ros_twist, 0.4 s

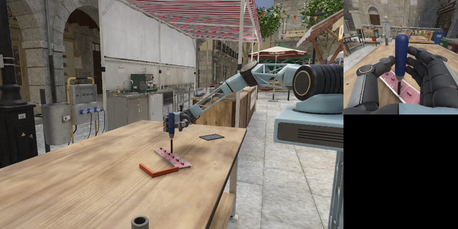R 697 -8 924, -17 99 0, 99 17 -1, 25, tips 0 -25 175, 30 24 178, 0 24 178, -30 24 177. Base. Camera 82 1012 1177, 51 -84 -16, -86 -52 0

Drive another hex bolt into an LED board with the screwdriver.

twist: {linear: {x: 0.000, y: 0.000, z: -0.001}, angular: {x: 0.00, y: 0.00, z: 0.00}}
gripper: {position: 0.010}
thumb: {thumb_x: 0.000, thumb_y: 0.000, thumb_z: 0.000}
index: {index_x: 0.000, index_y: 0.000, index_z: 0.000}
middle: {middle_x: 0.000, middle_y: 0.000, middle_z: 0.000}
ring: {ring_x: 0.000, ring_y: 0.000, ring_z: 0.000}
cmd_vel: {linear: {x: 0.000, y: 0.000}, angular: {z: 0.000}}
